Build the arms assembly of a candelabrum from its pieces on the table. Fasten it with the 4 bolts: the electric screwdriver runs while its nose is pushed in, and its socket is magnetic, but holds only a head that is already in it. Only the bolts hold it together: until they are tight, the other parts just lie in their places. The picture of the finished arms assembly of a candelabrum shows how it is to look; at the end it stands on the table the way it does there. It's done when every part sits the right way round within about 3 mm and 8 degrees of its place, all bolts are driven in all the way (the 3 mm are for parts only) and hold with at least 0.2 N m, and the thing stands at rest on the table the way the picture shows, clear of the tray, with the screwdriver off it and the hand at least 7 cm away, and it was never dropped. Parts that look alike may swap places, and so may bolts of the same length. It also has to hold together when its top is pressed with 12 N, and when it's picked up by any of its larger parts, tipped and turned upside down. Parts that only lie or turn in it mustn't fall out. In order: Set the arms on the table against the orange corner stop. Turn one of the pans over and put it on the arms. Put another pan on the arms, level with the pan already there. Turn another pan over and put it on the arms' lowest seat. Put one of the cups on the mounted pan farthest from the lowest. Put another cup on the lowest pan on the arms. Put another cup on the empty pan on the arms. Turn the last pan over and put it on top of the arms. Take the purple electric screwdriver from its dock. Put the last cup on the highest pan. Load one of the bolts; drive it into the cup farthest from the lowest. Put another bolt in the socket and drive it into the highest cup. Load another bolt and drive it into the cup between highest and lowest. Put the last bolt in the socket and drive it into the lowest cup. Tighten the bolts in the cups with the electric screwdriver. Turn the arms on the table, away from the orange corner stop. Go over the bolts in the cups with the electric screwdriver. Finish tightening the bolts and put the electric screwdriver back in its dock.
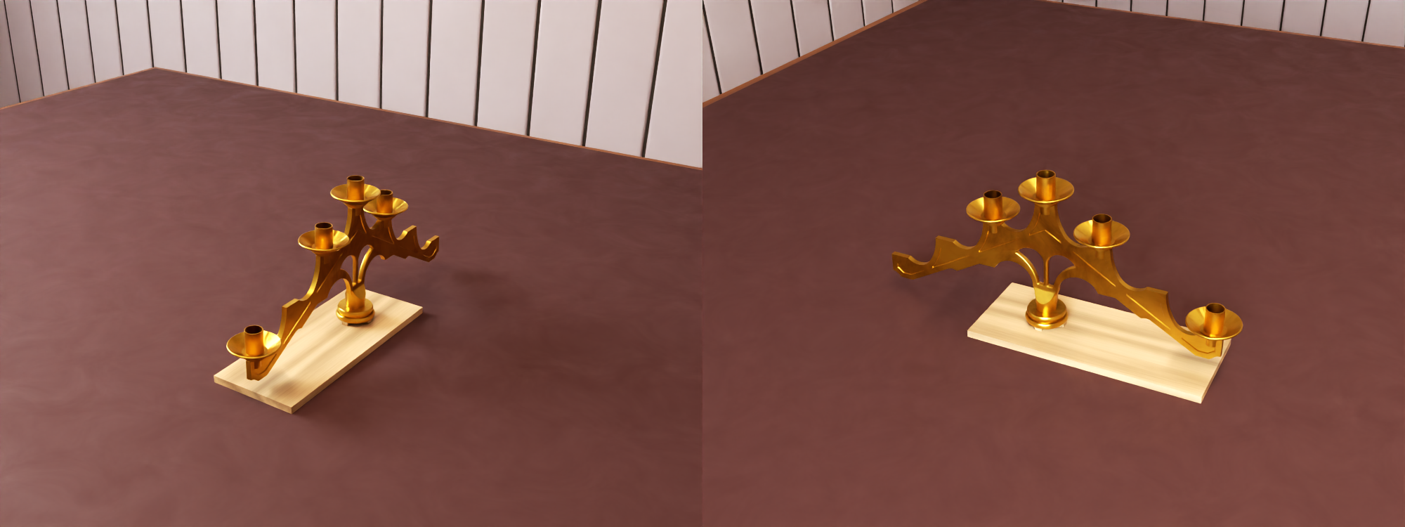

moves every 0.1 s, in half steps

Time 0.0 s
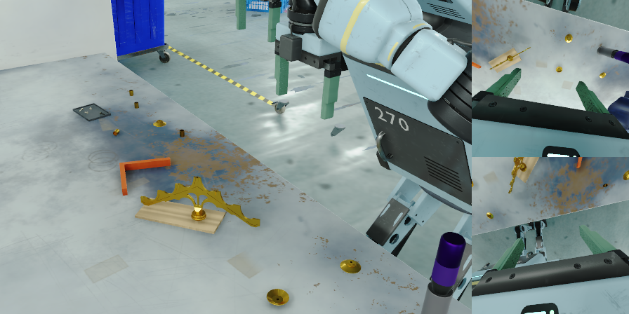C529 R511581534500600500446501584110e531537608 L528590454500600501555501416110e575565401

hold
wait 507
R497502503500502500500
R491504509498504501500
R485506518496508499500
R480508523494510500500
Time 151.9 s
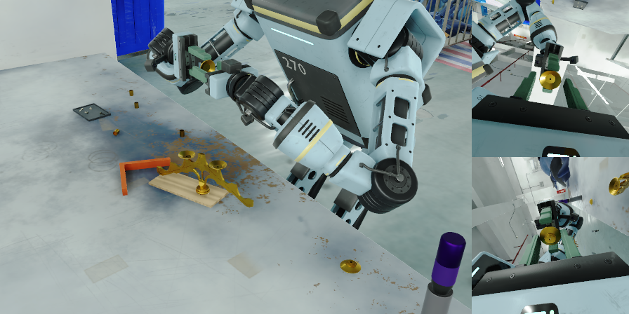C529 R483602540554499416500600500040e461647649 L482604541446499584416501446055e576641471

L500502500
hold
hold
hold
L500500500500500500494
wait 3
R500500500500500500515
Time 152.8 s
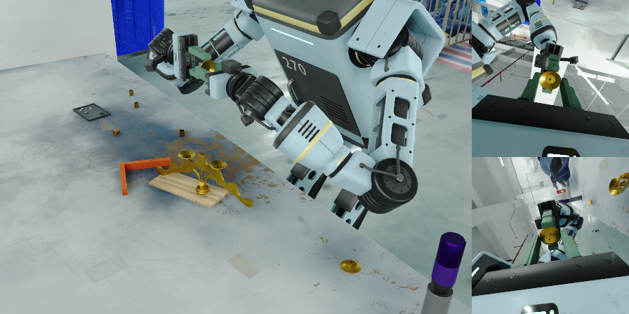C529 R483602540554499416500600499040e461647649 L482604541446499584416501446040e576641471

hold
hold
hold
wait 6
Le487546542
hold
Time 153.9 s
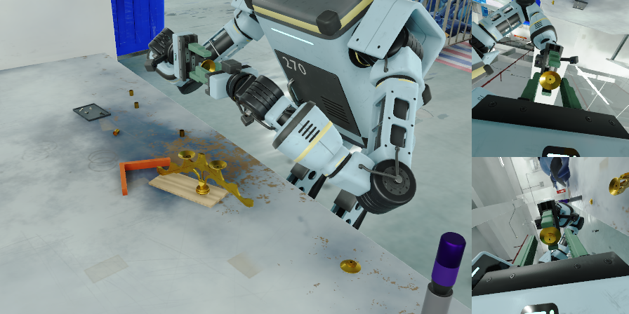C529 R483602539554499416500600500055e461647649 L482604541446499584416501446040e574645475

hold
hold
hold
hold
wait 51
R497502505 L503500495
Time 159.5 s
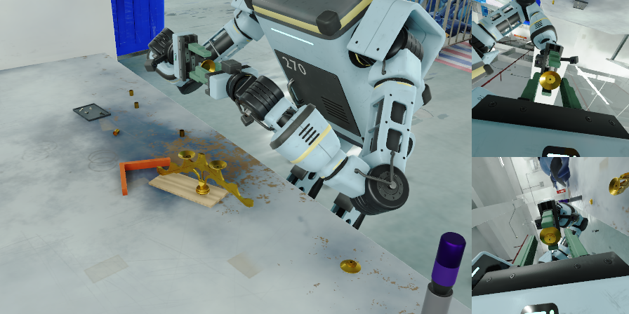C529 R483602540554499416500600499055e461647649 L482604541446499584416501446040e574647476

R492502515 L506500487
R480506530504500499500 L505508484496500495500
R468510544509500497500 L500520481489500487500
R460524551520502491500 L482540485477498476500
R458540550533502485473 L463562491465498465500
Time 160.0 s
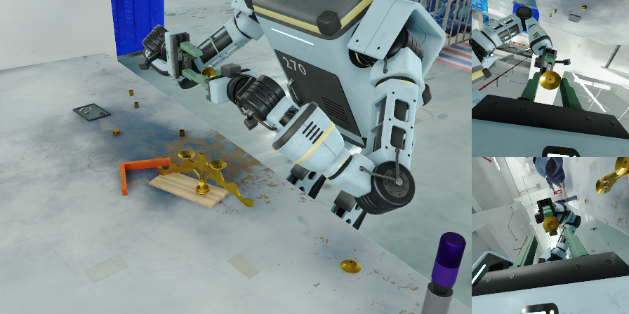C529 R476605548554505416504600508055e461645658 L482609537446512583417505445040e574643472

R455552542546504478500 L451576497458496457500
R455560536553508476500 L446580501455494454500
R456564534557512475500 L446580501453492453500
R458564533559516476500 L448578501451490453500
R454560534560520478500 L448578496449488456500
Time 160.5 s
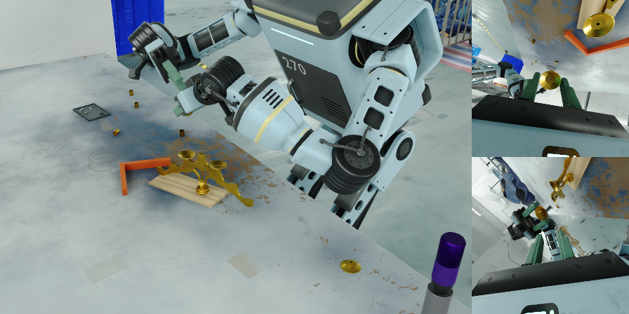C529 R464622558551535421526581553028e456633670 L468630536459565565424516436040e553627471

R451558537558524478500 L448578494449486456500
R451556537556528479500 L446576497448484458500
R453554537553530482500 L448572501449484460500
R454550539554532484500 L450566502450486464500
R456548538552536485500 L454560501453486467500
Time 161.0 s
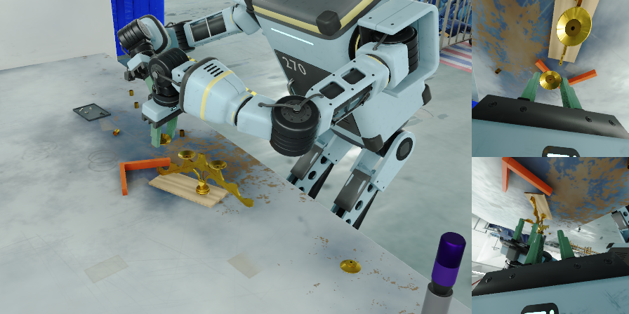C529 R450637568541565436555538574028e452623673 L453651535487597522440510421040e526613488

R454548539551538487500 L466544501463488477500
R453548541549540490500 L481528500477494487500
R453544541548544492500 L491514499490498495500
R452542539547546495500 L498506501497500499500
R454538539544546498500
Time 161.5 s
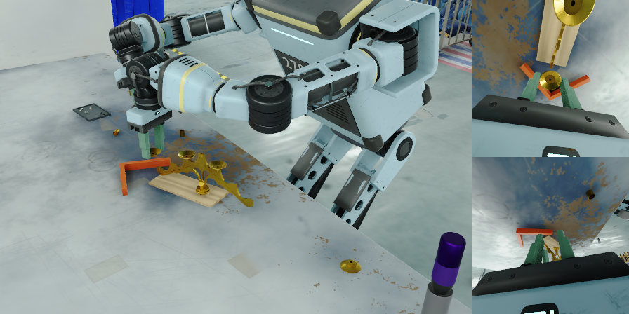C529 R438649578527586456581504558028e450618672 L448657534499600502446501416040e517609500

R454536539543548503500 L499500503500500500500
R454536539542552505500
R452534539540552508500 L501500502
R451532542537550509500
R451528542531548511500
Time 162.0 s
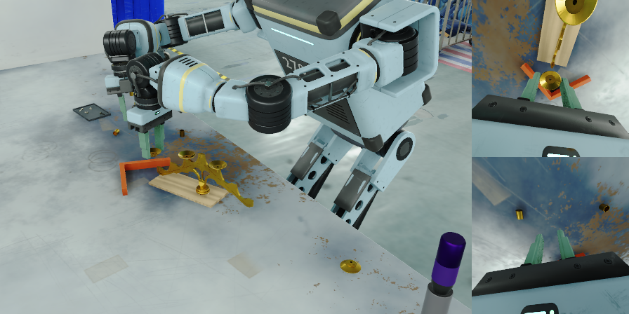C529 R424659590508599487599493508028e448617668 L448658535499600501446501416040e517609501

R449528542525538511500
R450528540518526509500e497494499
R458522533510514505500
R470514523
R482508510501500502500
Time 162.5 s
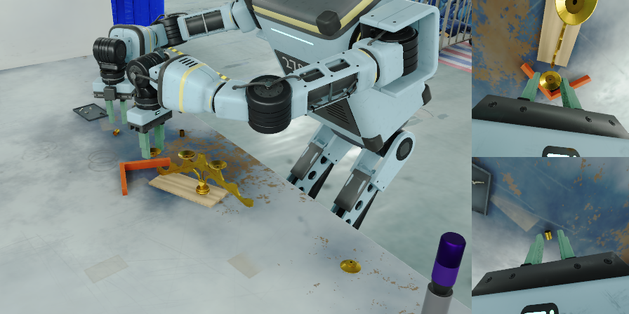C529 R412666600500600500599500486028e447616667 L448658535500600501446501416040e517609501

hold
R500500500
hold
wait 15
L501502497
L505504496
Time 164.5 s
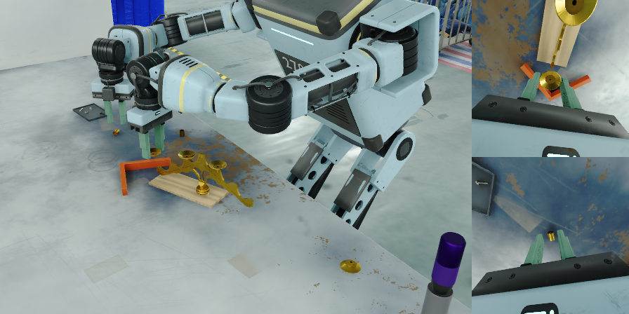C529 R411666600499600500599501486028e447616668 L449658535499600501446501416040e517609501

L510510492
L515516489
L515520489
L512520492
L507518496
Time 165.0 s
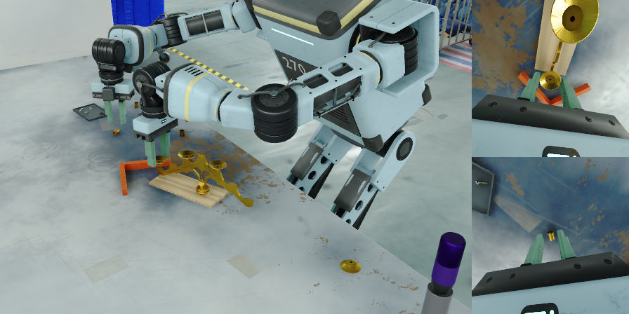C529 R411666600499600500599501486028e447616668 L452663532500600501446501416040e520613497

L503516497
L500510500
L500506500
L500504500
L500502500
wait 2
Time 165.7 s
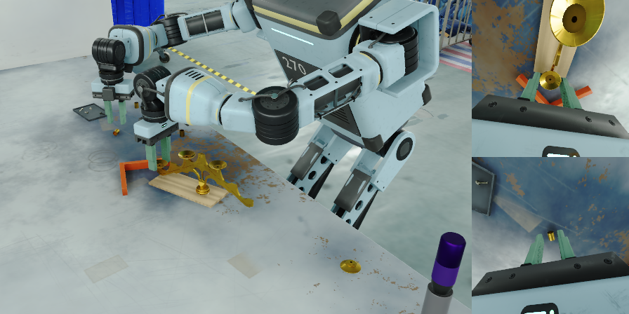C529 R411666600499600500599501486028e447616668 L452665532500600501446501416040e520614497

Le504530513
hold
hold
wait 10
L500502500
L497504499
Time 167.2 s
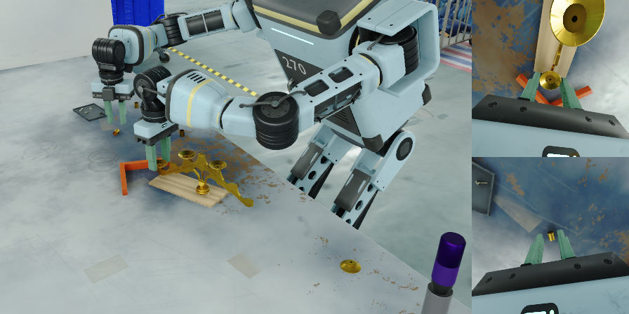C529 R411666600499600500599501486028e447616668 L452665532499600501446501416040e521618498

hold
hold
L500504500
hold
Le501508504
hold
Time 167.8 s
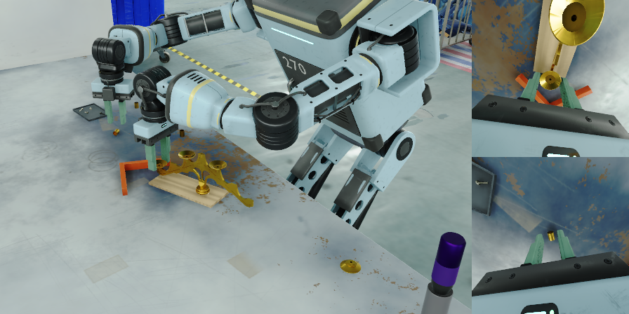C529 R411666600499600500599501486028e447616668 L452665532499600501446501416040e521618499

hold
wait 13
L500504500500500500514
L500504500500500500512
hold
hold
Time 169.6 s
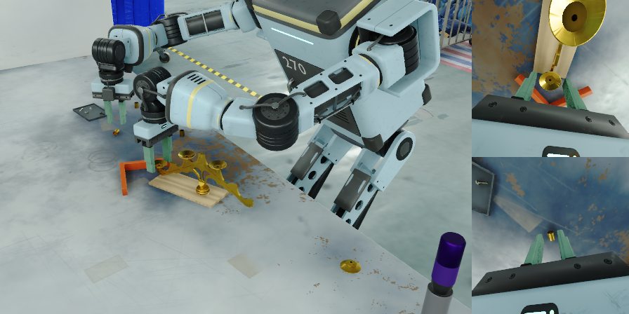C529 R411666600499600500599501486028e447616668 L452665532499600501446501416052e521619499

hold
hold
hold
hold
hold
Le501512508
hold
L500500500
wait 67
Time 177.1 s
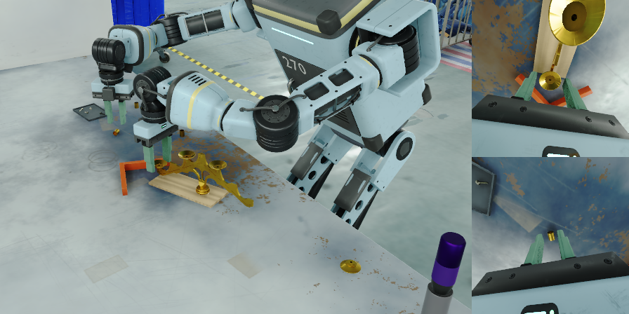C529 R411666600499600500599501486028e447616668 L452665532499600501446501416052e521620500

R500504500500502500500
R500512500
R500520500500504500500
R500524500
R500526500500502500500
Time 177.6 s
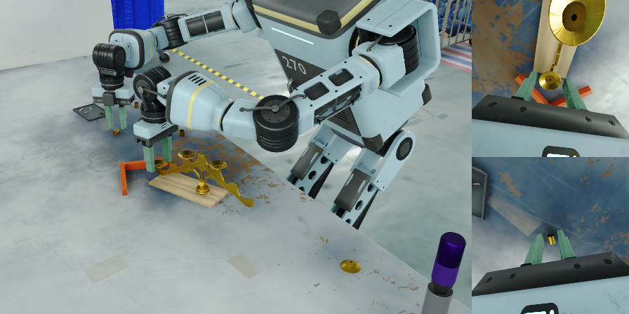C529 R411670600499600500599501483028e448617667 L452665532499600501446501416052e521620500

R500522500500502500500
R500516500
R500508500
hold
R500500500500500500481
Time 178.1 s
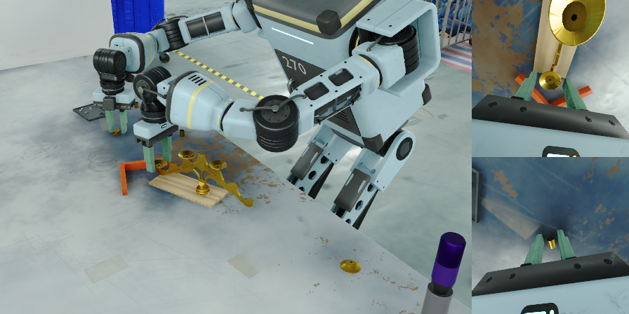C529 R411673600499600500598501482028e448619667 L452665532499600501446501416052e521620500

hold
hold
hold
hold
R500500500500500500495
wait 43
R500496500 L500494500
R501488497 L502484499
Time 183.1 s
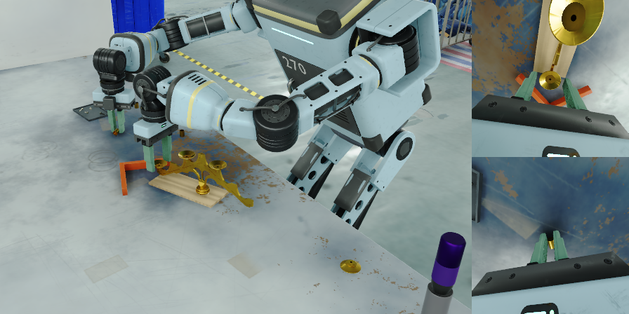C529 R411673600500600500598501482014e448619667 L452664532499600501446501416052e521620500

R507476496497498499500 L506464504505504503500
R516464492495494497500 L510446511511506507500
R533456478490488495500 L520432521519512513500
R548452461484482491500 L532422532528518520476
R559450451479478488500 L542416537534522527500
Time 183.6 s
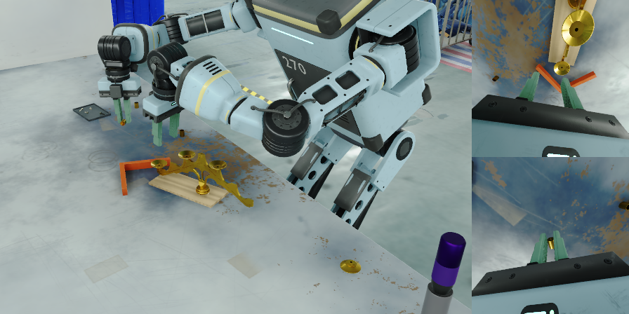C529 R420662594505599491600494493014e448617668 L457647538487597519436506423037e525620493

R569448448475474487500 L547414541537524528500
R573448446471474489500 L548416543537524530500
R574446444472474491500e498496501 L549416545537524534500
R577444441470474491500 L546420542533522535500
R578440438470474491500 L539426535530518532500
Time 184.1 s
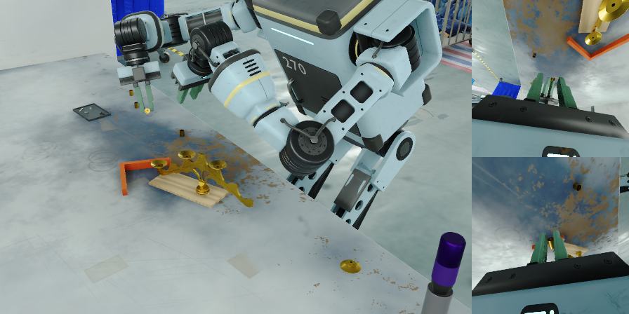C529 R438649580518594470598487518014e448616668 L469626548468581549420505440028e536627484

R577442439468474494500 L527446525523514524500
R574442437469476496500 L518468515513510515500
R573442442467476496500 L509484509506504506500
R572440444467476496500
R568446450470480497500
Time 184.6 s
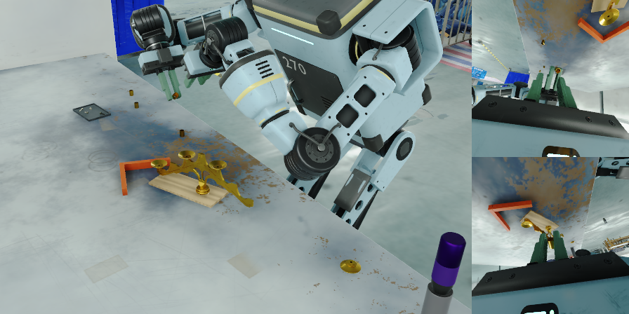C529 R461631563533579449589493545014e447619662 L473618552462570560416501446028e539630483

R563452456470482499500
R548466467477486499500
R530480482485492499500
R514490491
R504496499498498501500
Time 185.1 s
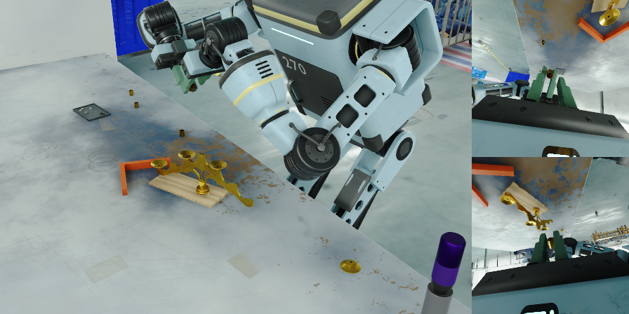C529 R470624557538571440584500554014e447622657 L473618552462570560416501446028e539630484

hold
hold
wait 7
L499504503
L497506505
L496510508
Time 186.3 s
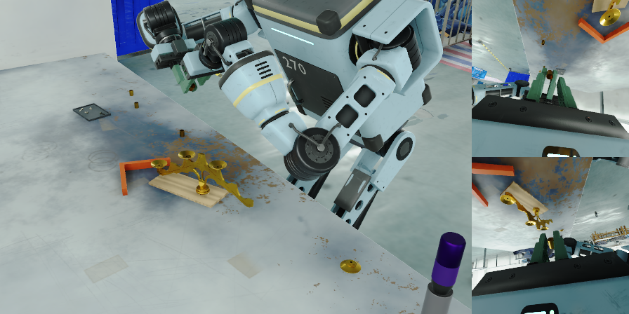C529 R470624557538571440584500554014e447622657 L473618553462570560416501446028e538630484

L497512509
L495514510498500501500
L496510508
L497506505
L499504503
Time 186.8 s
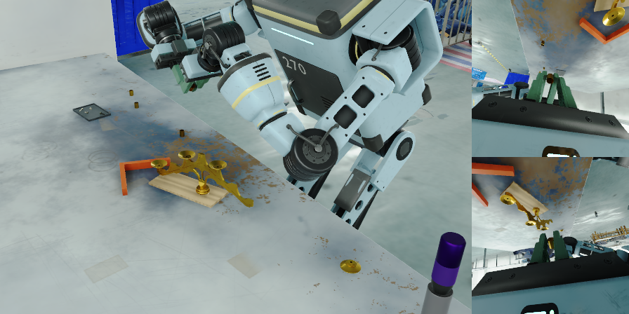C529 R470624557538571440584500554014e447622657 L472621555462571560416501446028e538631485

hold
L500502500500500500481
hold
hold
hold
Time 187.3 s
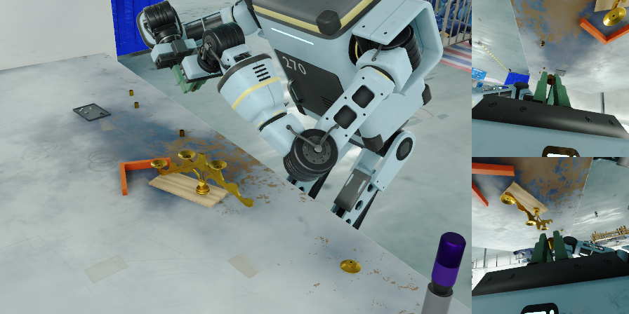C529 R470624557538571440584500554014e447622657 L472622555462571560416501446013e538632485

hold
L498500501500500500495
hold
hold
R502500499 L500500500
R502500499500500500515
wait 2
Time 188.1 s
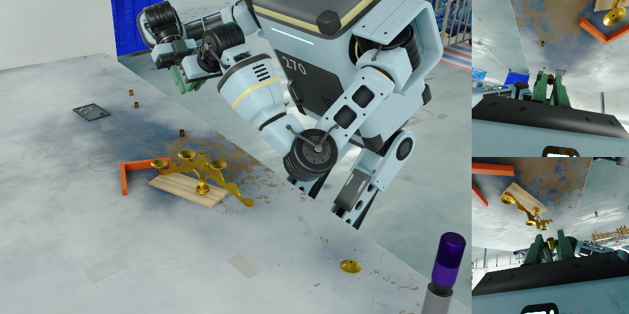C529 R470624557538571440584500554029e447622657 L472622555462571560416501446013e538632485

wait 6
Le504488488
hold
hold
hold
hold
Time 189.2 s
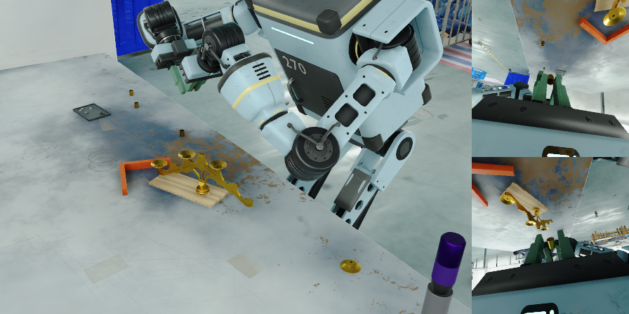C529 R470624557538571440584500554029e447622657 L472622555462571560416501446013e539630484

hold
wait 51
R497506503 L503496497
R493512511 L506490492
R483524525502502499500 L513488477496498495500
R475538538504502499500 L518492460492494490500
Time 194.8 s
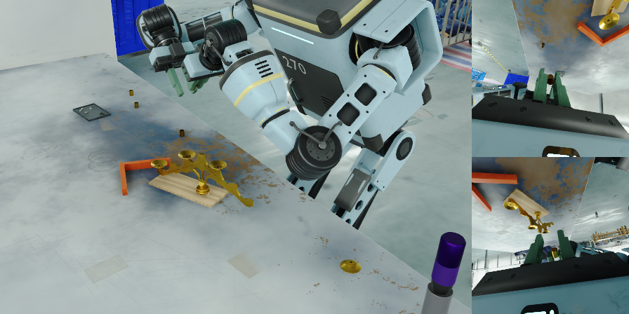C529 R468628561538571441585500553029e448623661 L474620552463573558417502445013e539629482

R468546555510506499500 L523510442485490482500
R464544569516510499500 L528530425476486472500
R461538578521514499500 L530544414470482466500e517462463
R457534586525518498500 L530552408467478465500e525442449
R454532589529520499500 L530554406465476465500e529432448
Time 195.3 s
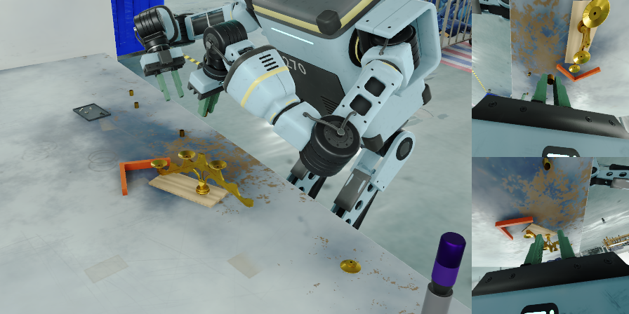C529 R458638579532579448590492543029e453619679 L481628533477590536427509432013e545619472

R449532589529522499500 L532552405464476468500e526432458
R448534589528522501500 L529550410463478472500e522436465
R449534589526522502500 L525546418466478475500e516442473
R453534585526522502500 L518532439475484481500e510456486
R451534582527524504500 L510520461484490489500
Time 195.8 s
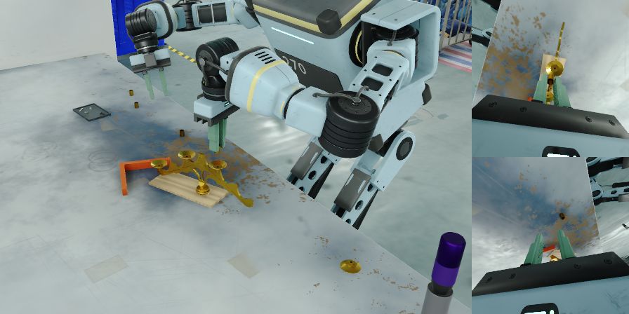C529 R444647603522591464597484520029e459610693 L489641510498600505444503417013e551603464

R449532582527524504500 L504510480e501486497
R448530583525524504500 L502506493497498499500
R449528587523524507500
R454532589524524509500
R456536589524526509500
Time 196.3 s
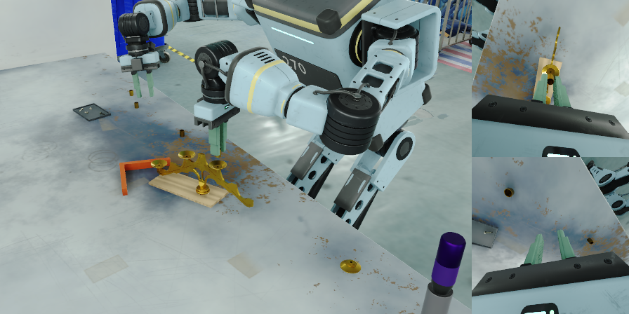C529 R429656626510598482599488494029e464603701 L490642508500600501446501416013e551602463

R455534587522526509500
R456532582520524508500
R458526575518520509500
R468518555513516508500
R481510532508510506500
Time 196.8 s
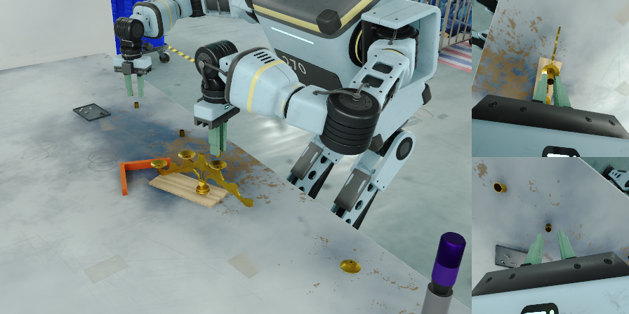C529 R418663646500600498596499472029e468599705 L490642508500600501446501416013e551602463

R492506513505504503500
R497502505
hold
hold
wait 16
L500504500
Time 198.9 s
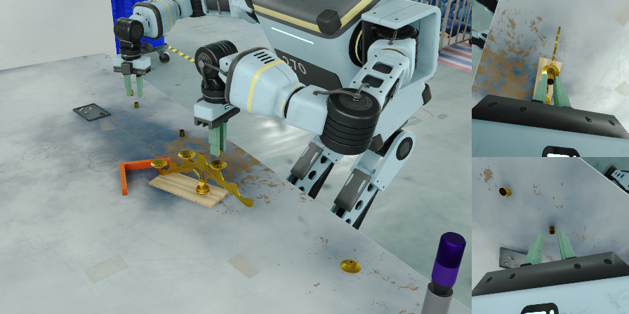C529 R417664648499600500596501471029e468599705 L490642508500600501446501416013e551602463

L500510500
L497518499
L497524499
L500526500
L500522500
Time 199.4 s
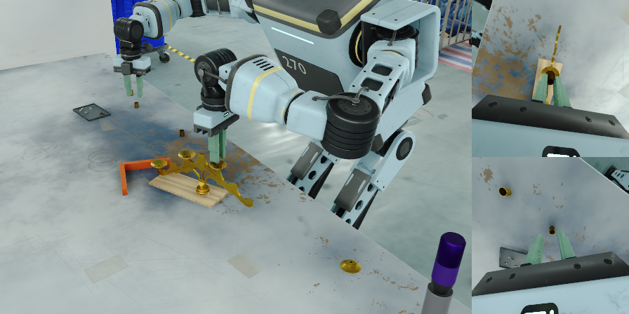C529 R417664648499600500596501471029e468599705 L490647508500600501446501416013e551604464

L500514500
L500508500
hold
hold
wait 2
Le498532507
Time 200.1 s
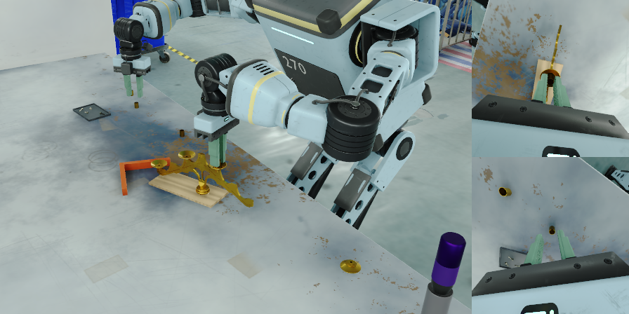C529 R417664648499600500596501471029e468599705 L490649508500600501446501416013e552605464

hold
hold
hold
hold
hold
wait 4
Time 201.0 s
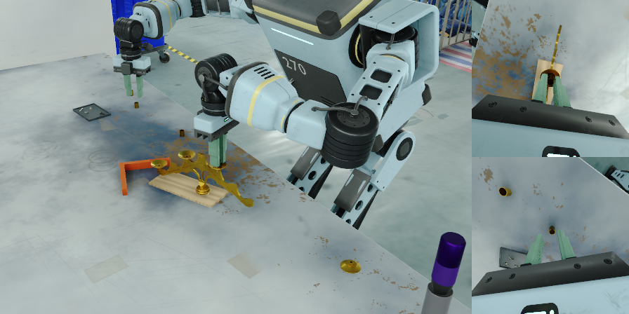C529 R417664648499600500596501471029e468599705 L490649508500600501446501416013e551609464

hold
hold
hold
hold
hold
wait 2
